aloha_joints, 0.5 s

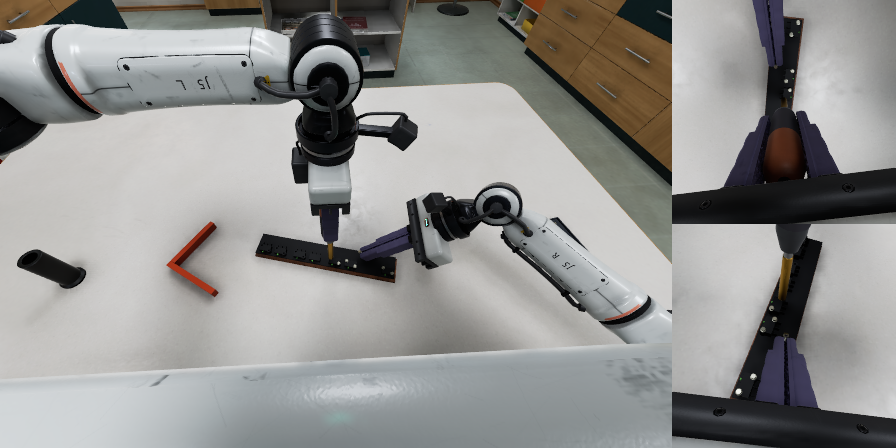R joints 17 43 -32 113 -101 69 -50, 391 -84 32, 6 71 -70, 100 -8 1, 2. L joints 94 13 -91 101 -86 90 -2, 386 -6 155, 1 0 -100, -100 0 -1, 32. Torso joints 326. Base. Camera 139 -4 523, 56 -3 -83, -5 -100 0
[1.649, 0.230, -1.583, 1.768, -1.499, 1.564, -0.033, 0.25, 0.296, 0.746, -0.555, 1.966, -1.761, 1.205, -0.865, 0.01, 0.326, 0.000, 0.000, 0.000]

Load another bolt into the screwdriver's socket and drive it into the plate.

[1.640, 0.232, -1.590, 1.766, -1.506, 1.556, -0.036, 0.17, 0.297, 0.740, -0.564, 1.955, -1.773, 1.207, -0.865, 0.00, 0.326, 0.000, 0.000, 0.000]
